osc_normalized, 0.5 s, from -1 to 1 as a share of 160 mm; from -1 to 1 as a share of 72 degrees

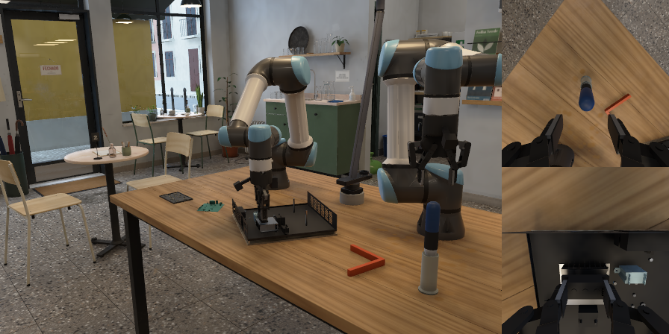R 500 9 81, -1 0 -100, -46 -89 0, 44. L 453 601 300, 0 0 -100, 68 -73 0, 60. Camera 1423 1109 567, -61 -76 -22, -78 63 -3

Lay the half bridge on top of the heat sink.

[0.000, 0.006, -0.023, 0.005, -0.008, 0.003, 0.23, 0.001, -0.002, 0.000, 0.000, 0.000, 0.000, -0.40]
